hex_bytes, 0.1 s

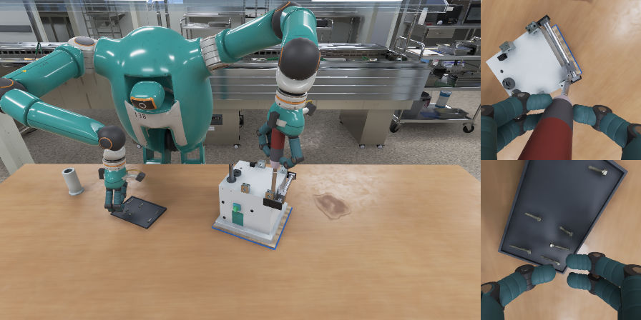R -379 574 632, -12 99 -7, 9 -6 -99, 11, tips 0 -14 129, 12 13 130, -12 14 131. L 87 335 529, -8 99 12, 54 14 -83, 21, tips 0 19 129, 12 -17 130, -12 -21 130. Base. Camera 607, 0 54 84, 100 0 0

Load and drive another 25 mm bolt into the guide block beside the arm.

82380885A7E77D679EF718008107F38007F07F38007E67F38067FE80D800800800F39800800800800800800800800800800800800
